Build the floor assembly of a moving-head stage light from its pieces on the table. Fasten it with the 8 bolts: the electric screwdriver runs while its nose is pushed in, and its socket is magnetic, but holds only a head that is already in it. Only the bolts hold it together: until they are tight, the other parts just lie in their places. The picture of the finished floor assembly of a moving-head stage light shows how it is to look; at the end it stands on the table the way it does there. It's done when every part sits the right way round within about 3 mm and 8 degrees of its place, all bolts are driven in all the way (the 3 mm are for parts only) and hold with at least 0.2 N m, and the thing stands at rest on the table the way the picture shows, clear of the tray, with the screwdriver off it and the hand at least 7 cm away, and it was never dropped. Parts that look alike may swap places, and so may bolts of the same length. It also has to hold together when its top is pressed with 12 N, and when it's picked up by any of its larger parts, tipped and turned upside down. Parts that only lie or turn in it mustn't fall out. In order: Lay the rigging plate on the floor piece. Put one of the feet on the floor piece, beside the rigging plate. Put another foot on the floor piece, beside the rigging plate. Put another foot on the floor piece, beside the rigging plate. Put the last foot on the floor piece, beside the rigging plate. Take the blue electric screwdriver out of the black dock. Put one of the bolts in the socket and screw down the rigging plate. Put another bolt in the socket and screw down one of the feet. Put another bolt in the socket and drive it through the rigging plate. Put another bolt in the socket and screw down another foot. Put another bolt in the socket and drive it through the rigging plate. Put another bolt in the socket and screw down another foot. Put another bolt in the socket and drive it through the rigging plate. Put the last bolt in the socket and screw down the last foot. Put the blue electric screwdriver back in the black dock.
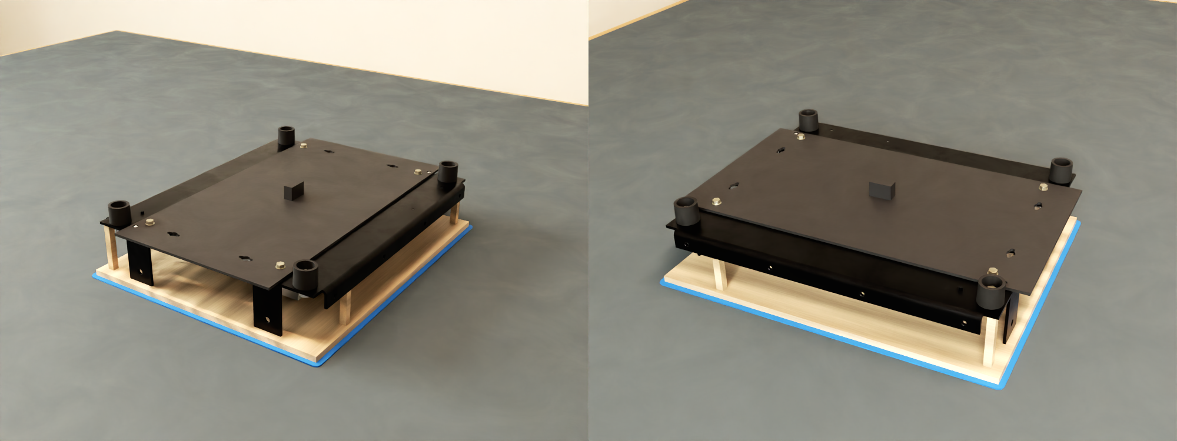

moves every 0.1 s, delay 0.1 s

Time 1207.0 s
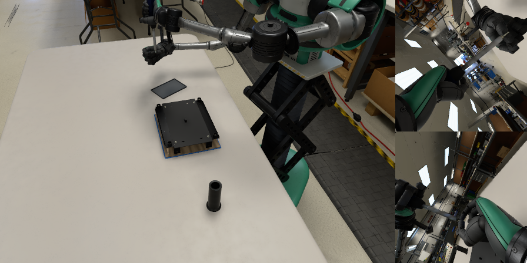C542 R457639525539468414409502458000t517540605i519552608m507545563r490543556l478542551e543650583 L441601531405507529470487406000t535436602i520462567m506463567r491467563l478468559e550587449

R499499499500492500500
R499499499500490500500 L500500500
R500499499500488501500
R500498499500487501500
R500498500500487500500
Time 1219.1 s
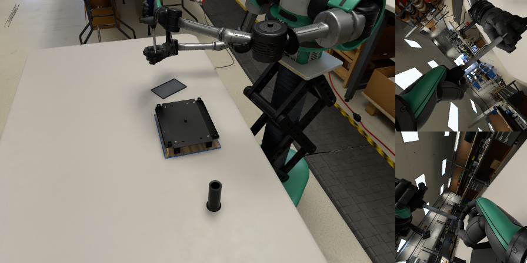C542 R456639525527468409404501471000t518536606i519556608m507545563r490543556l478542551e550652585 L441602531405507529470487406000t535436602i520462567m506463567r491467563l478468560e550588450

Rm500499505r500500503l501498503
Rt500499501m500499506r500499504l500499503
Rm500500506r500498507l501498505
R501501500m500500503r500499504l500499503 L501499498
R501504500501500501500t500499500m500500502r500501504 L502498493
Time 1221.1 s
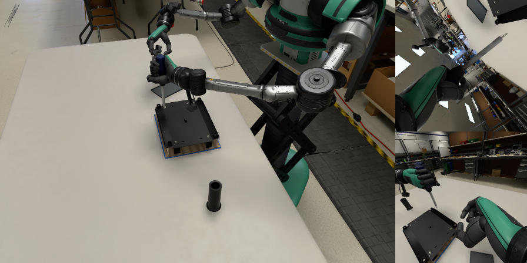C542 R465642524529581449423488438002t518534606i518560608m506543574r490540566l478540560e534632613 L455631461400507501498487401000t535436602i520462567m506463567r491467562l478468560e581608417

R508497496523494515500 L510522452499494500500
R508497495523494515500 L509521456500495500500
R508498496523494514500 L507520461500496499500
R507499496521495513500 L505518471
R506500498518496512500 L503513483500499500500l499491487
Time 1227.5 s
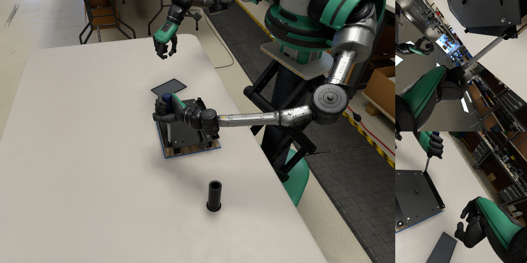C542 R468642524500600501434500425002t518534606i518560608m506543574r490540566l478540560e520619615 L460647440400507494505487401000t535436602i520462567m505463567r491467562l478468559e590618417

hold
hold
hold
Ll500490487
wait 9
L500500499
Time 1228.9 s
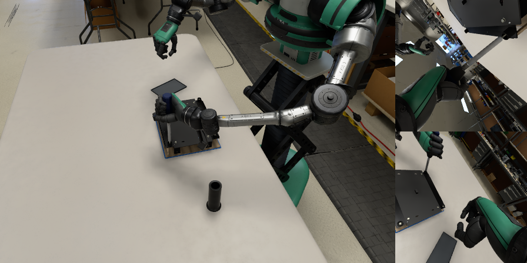C542 R468642524500600501434500425002t518534606i518560608m506543574r490540566l478540560e520619615 L460647440400507494505487401000t535436602i520462567m506463567r491467562l478468559e590618417

L500501499
hold
L501501501
L501501501
L500501500
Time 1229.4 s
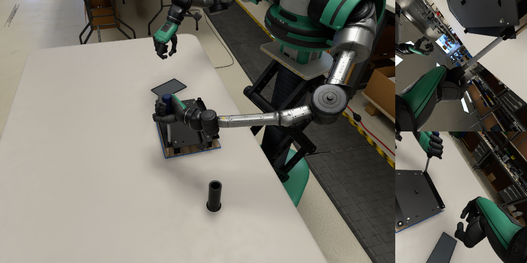C542 R468642524500600501434500425002t518534606i518560608m506543574r490540566l478540560e520619615 L460648440400507494505487401000t535436602i520462567m506463567r491467562l478468559e590618417

L499501499
hold
L500501500
Lr499489491
hold
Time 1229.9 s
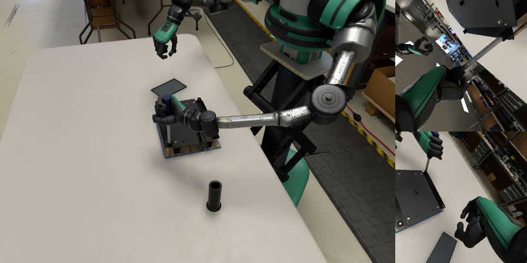C542 R468642524500600501434500425002t518534606i518560608m506543574r490540566l478540560e520619615 L460648440400507494505487401000t535436602i520462567m506463567r491467563l478468559e590618418

hold
Ll500490488
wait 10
L500500500l499491487
L499501500
hold
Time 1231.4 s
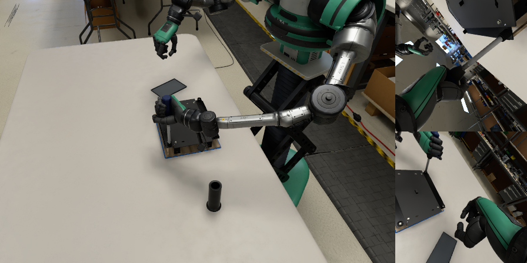C542 R468642524500600501434500425002t518534606i518560608m506543574r490540566l478540560e520619615 L460649440400507494505487401000t535436602i520462567m505463567r491467563l478468560e589619418

L499500501r499490490
L499500501
L499500500
L499500498i500493493
L501500498
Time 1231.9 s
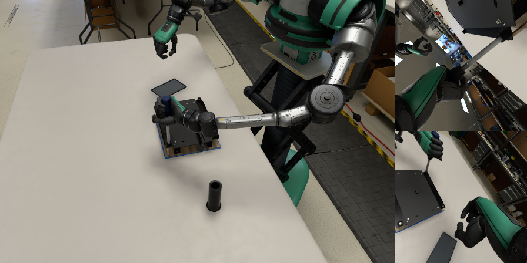C542 R468642524500600501434500425002t518534606i518560608m506543574r490540566l478540560e520619615 L459649440400507494505487401000t535436602i520462567m505463567r491467562l478468560e589619419

L503500499
L503500501
L501500502i501493492m499491491
L499500502
L498500501
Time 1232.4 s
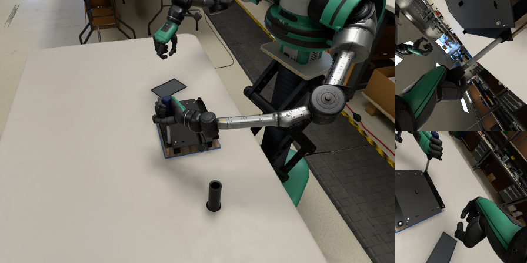C542 R468642524500600501434500425002t518534606i518560608m506543574r490540566l478540560e520619615 L460649440400507494505487401000t535436602i520462567m505463567r491467562l478468560e589619418

L499500500l500490487
L501501499
hold
hold
Lm500491492
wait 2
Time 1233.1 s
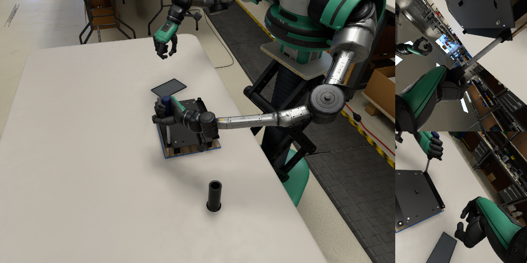C542 R468642524500600501434500425002t518534606i518560608m506543574r490540566l478540560e520619615 L460649440400507494505487401000t535436602i520462567m505463567r491467563l478468560e589619418

Lr499490491
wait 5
Lm500491492
L501503500
L501506500
L500507500
L500507500
hold
L501506500
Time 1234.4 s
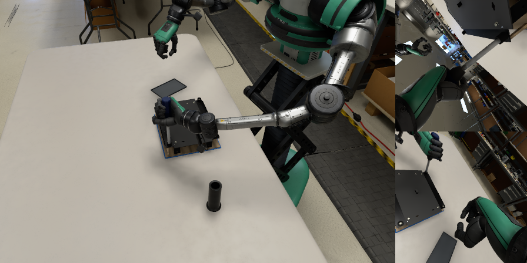C542 R469642524500600501434500425002t518534606i518560608m506543574r490540566l478540560e520619615 L459650440400507494505487401000t535436602i520462567m505463567r491467563l478468560e588619419

L501506499
L501507499m501491491r498490491
hold
hold
L501507500
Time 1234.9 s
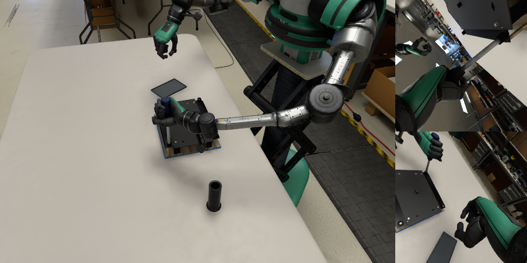C542 R469642524500600501434500425002t518534606i518560608m506543574r490540566l478540560e520619615 L459651440401508494505487401000t535436602i520462567m506463567r490467563l478468560e588619419

Li501493492
L502507500
Lm500491492
Lr499489491
L501508499
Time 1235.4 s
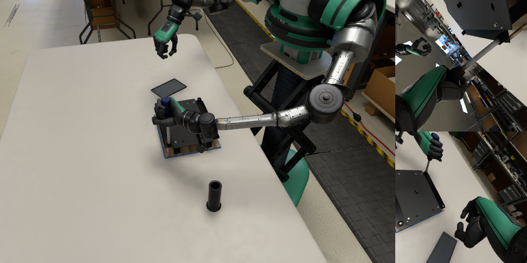C542 R469642524500600501434500425002t518534606i518560608m506543574r490540566l478540560e520619615 L459651440400508494505487401000t535436602i520462567m506463567r490467563l478468560e588619419

hold
Lr499490491
L502507500m499491492
hold
hold
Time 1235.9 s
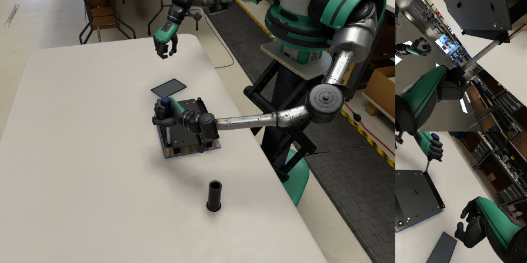C542 R469642524500600501434500425002t518534606i518560608m506543574r490540566l478540560e520619615 L459651440401508494505487401000t535436602i520462567m505463567r490467563l478468560e588619419

hold
L501507499i502494492
hold
L501508500m500491491r500490490
hold
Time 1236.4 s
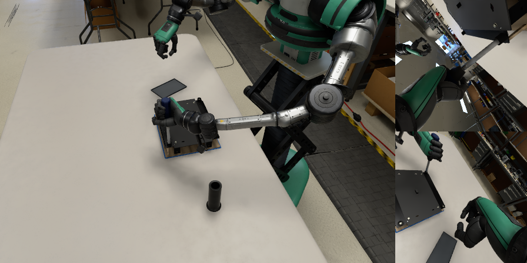C542 R469642524500600500434500425002t518534606i518560608m506543574r490540566l478540560e520619615 L459651440401508494505487401000t535436602i521462567m505463567r491467563l478468560e588619419

hold
L502507499i501493492
hold
Li500493492
L502507500
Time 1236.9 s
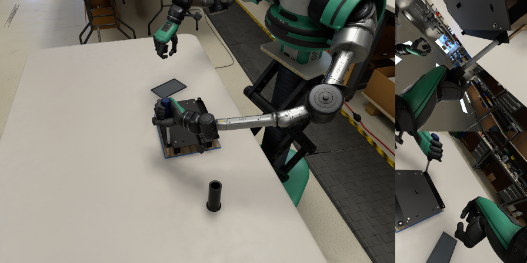C542 R469642524500600501434500425002t518534606i518560608m506543574r490540566l478540560e520619615 L459651440401508494505487401000t535436602i520462567m505463567r491467562l478468560e588619419

hold
Lr499490491
L501508500
Lm501491492
hold
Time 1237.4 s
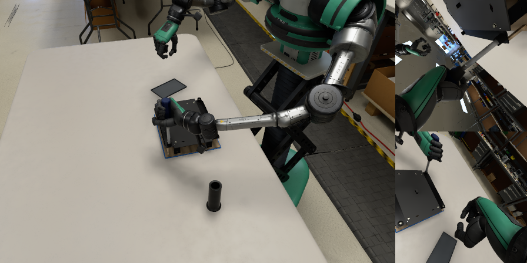C542 R469642524500600500434500425002t518534606i518560608m506543574r490540566l478540560e520619615 L459651440401508494505487401000t535436602i520462567m505463567r491467562l478468560e588619419

hold
L502507500
Lr498490491
Lm500491492
hold
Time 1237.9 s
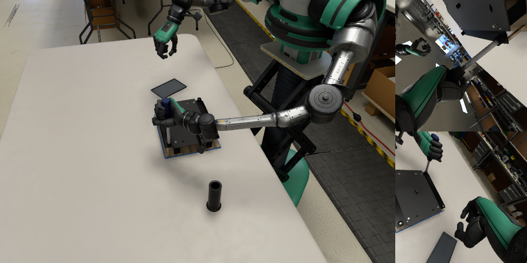C542 R469642524500600501434500425002t518534606i518560608m506543574r490540566l478540560e520619615 L459652440401508494505487401000t535436602i520462567m506463567r490467562l478468560e588619419

hold
L501507500
Lm499491492
L502507499
Lr499489491
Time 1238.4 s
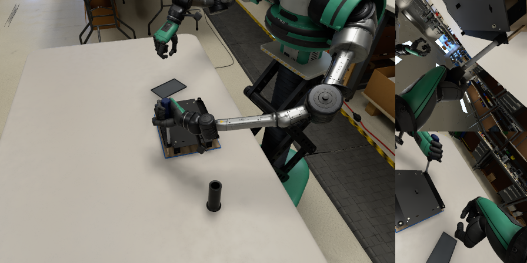C542 R469642524500600501434500425002t518534606i518560608m506543574r490540566l478540560e520619615 L459652440401508494505487401000t535436602i520462567m505463567r490467563l478468560e588620420

L502507500
hold
L502507500
hold
Lm500491492
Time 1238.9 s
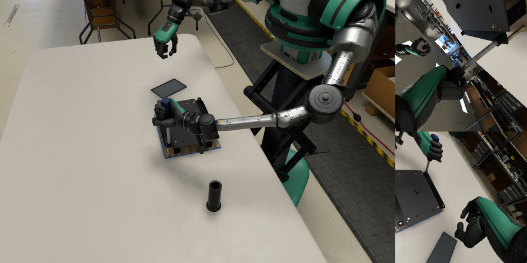C542 R469642524500600501434500425002t518534606i518560608m506543574r490540566l478540560e520619615 L459652440401508494505487401000t535436602i520462567m505463567r490467563l478468559e588620420

hold
Lr500489491e505521514
hold
hold
Lm501491492
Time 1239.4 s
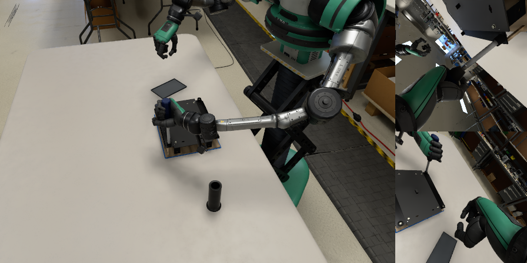C542 R469642524500600500434500425002t518534606i518560608m506543574r490540566l478540560e520619615 L459652440401508494505487401000t535436602i520462567m505463567r491467563l478468559e589624422

hold
hold
Lr499490491
hold
L502505500
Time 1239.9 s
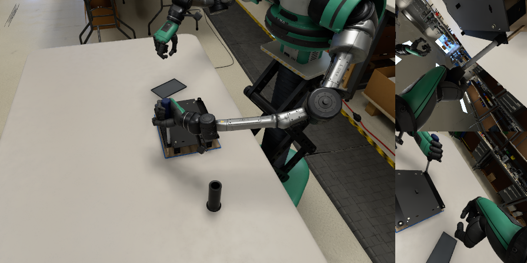C542 R469642524500600501434500425002t518534606i518560608m506543574r490540566l478540560e520619615 L459652440401508494505487401000t535436602i520462567m506463567r491467563l478468559e589624422

L502503500r498490491
L501500500m499491491
L501496500
L502492500
L502489500
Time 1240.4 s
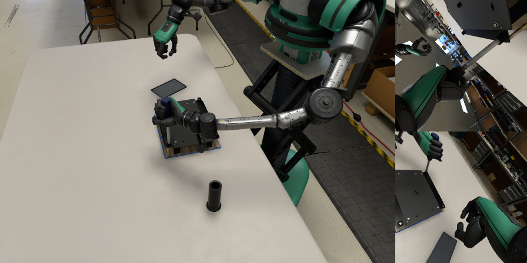C542 R468642523500600501434500425002t518534606i518560608m506543574r490540566l478540560e520619615 L460650440400507494505487401000t535436602i520462567m505463567r490467563l478468559e590623422

L501484500
L501485499
L501489500i501493492
L500491500l500490488
L499495500
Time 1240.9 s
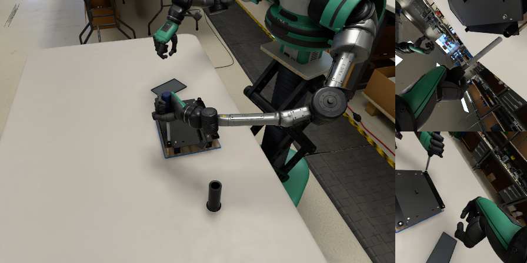C542 R468642524500600501434500425002t518534606i518560608m506543574r490540566l478540560e520619615 L460644440400507494506487401000t535436602i520462567m505463567r490467563l478468560e591621419

Lr499490491
hold
hold
Lm500491492
hold
Ll499491488
hold
hold
hold
hold
hold
Ll500490487
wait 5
Lr500490490
hold
hold
hold
hold
Lr499490491
hold
hold
Lr498490490
hold
hold
hold
Ll499491487
hold
hold
hold
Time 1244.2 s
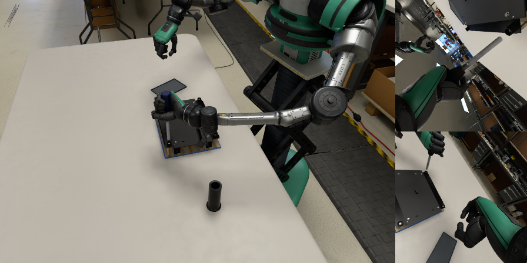C542 R468642524500600501434500425002t518534606i518560608m506543574r490540566l478540560e520619615 L460644440400507494505487401000t535436602i520462567m505463567r491467562l478468560e591621419

hold
hold
Lr499489491
hold
hold
Ll500490487
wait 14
Li500494491
hold
Lr499490490
hold
hold
hold
hold
hold
Li501493492
hold
hold
hold
hold
hold
hold
hold
hold
Lr499489491
hold
hold
hold
hold
hold
hold
hold
hold
hold
Lr498490491
hold
hold
hold
Ll500491486
hold
hold
hold
Lr499490491
hold
hold
hold
hold
Ll500490487
hold
hold
hold
hold
hold
hold
hold
L501498500r499490490
L503495497
L507491492
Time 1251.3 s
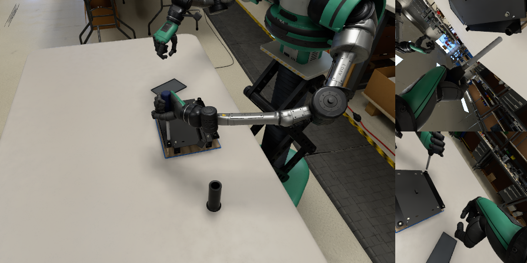C542 R468642524500600501434500425002t518534606i518560608m506543574r490540566l478540560e520619615 L460644440400507494505487401000t535436602i520462567m505463567r491467562l478468559e591620419

L514490481
L521490471
L528490462i500493493
L532490456
L533489454r499489491
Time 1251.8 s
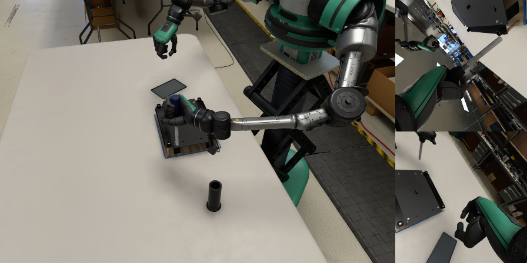C542 R468642523500600501434500425002t518534606i518560608m506543574r490540566l478540560e520619615 L472639424400507493506487401000t535436602i520462567m505463567r491467562l478468559e602617412

L532489455500501499500
L531489456i501493492l499490487
L531490455
L532492454
L532492454
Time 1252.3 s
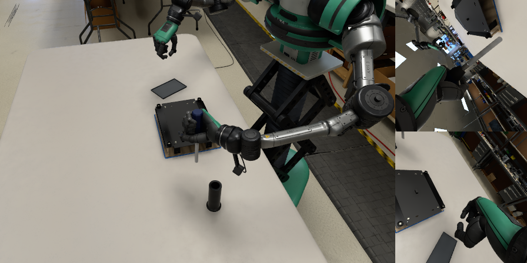C542 R468642524500600501434500425002t518534606i518560608m506543574r490540566l478540560e520619615 L490634399400508494505487401000t535436602i520462567m505463567r491467563l478468559e614611407

L529493458
L524496466
L515500477
L508502487
L503501495
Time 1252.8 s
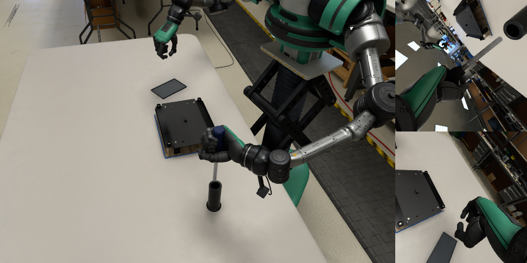C542 R468642523500600501434500425002t518534606i518560608m506543574r490540566l478540560e520619615 L499633386400507495504487401000t535436602i520462567m505463567r491467563l478468559e617609406

hold
hold
hold
Ll500490488
hold
hold
hold
hold
Lm500491491
hold
hold
hold
Ll499491487
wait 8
Li501494492
L500502500m500491492
L500505500
L501511501
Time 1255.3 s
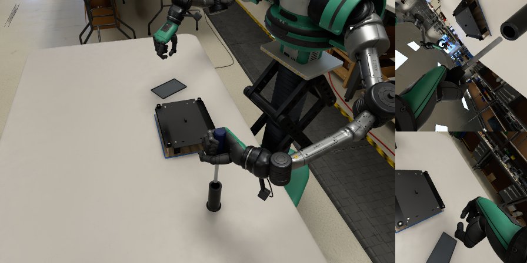C542 R468642524500600501434500425002t518534606i518560608m506543574r490540566l478540560e520619615 L499635385400507494505487401000t535436602i520462567m506463567r491467563l478468560e617609406

L501517501
L501524501
L501530501r498490490l500490487
L500532500
L500532500
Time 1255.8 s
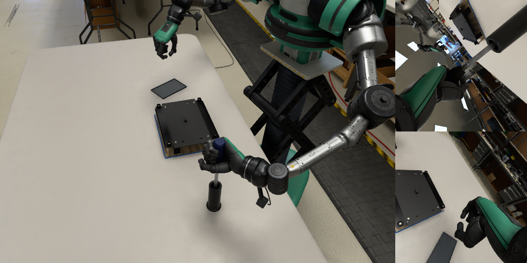C542 R468642523500600501434500425002t518534606i518560608m506543574r490540566l478540560e520619615 L499648386400507495505487401000t535436602i520462567m506463567r490467562l478468560e613615409

L500529500
L501525501
L500517501
L500511501
hold
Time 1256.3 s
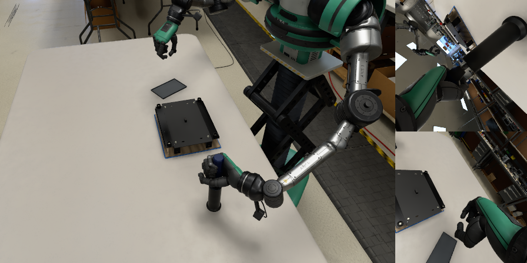C542 R468642523500600501434500425002t518534606i518560608m506543574r490540566l478540560e520619615 L499659386400507495504487401000t535436602i520462567m506463567r490467562l478468560e608619412

L500501500i501493492
Lr499489491
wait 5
L501500500
L500502500
L500503499
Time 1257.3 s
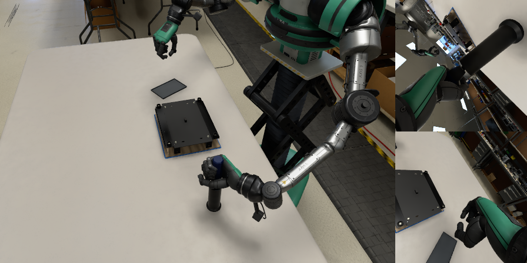C542 R468642524500600501434500425002t518534606i518560608m506543574r490540566l478540560e520619615 L500660386400508494505487401000t535436602i520462567m506463567r491467562l478468560e608619412

L499503500
L500504500
L500505501
L500504501m499491492
L500504501
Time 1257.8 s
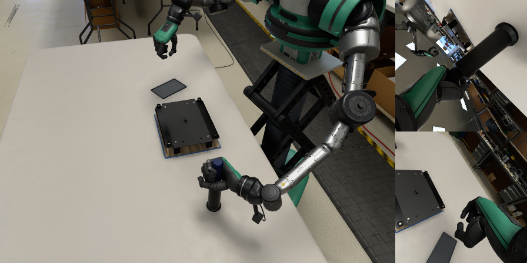C542 R468642523500600501434500425002t518534606i518560608m506543574r490540566l478540560e520619615 L499662386400507494505487401000t535436602i520462567m506463567r491467562l478468560e606620413

L501505501
L500499500i500493492
L501498501
hold
hold
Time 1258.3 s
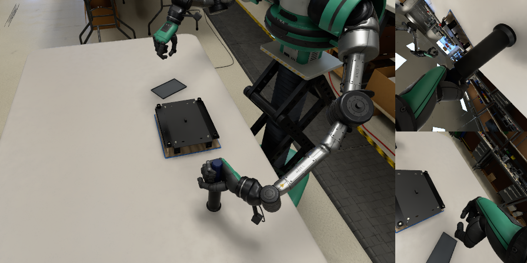C542 R468642523500600501434500425002t518534606i518560608m506543574r490540566l478540560e520619615 L499663385400508495504487401000t535436602i520462567m505463567r491467562l478468560e605620413

L500499501
hold
Li501493492
hold
L500500501500500500500i500499498m500497497r500496496l499495495
Lt499502502i500501505m500498499
L501499500t499514512i500501528m500500510r500500502l501498499
Lt491543524i502477553m500481543r499493531l501499513
